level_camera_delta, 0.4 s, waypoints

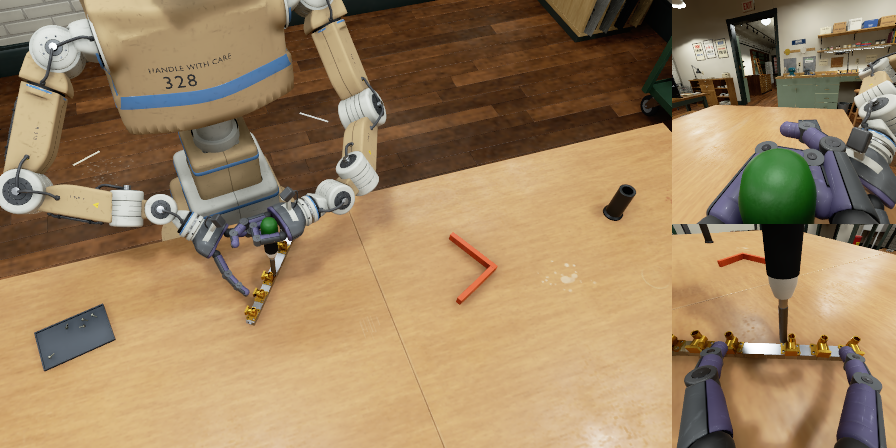R -167 1080 675, 84 47 -28, -32 0 -95, 126, tips 0 -75 146, 0 74 146. L -190 939 629, -83 -3 -55, -55 2 83, 0, tips 0 4 140, 0 19 68. Base. Camera 1131, 1 81 59, 100 -1 0

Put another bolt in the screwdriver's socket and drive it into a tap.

R500500500t500500500i500500500 L500503500500500499500t500493498i498471452 B500500500
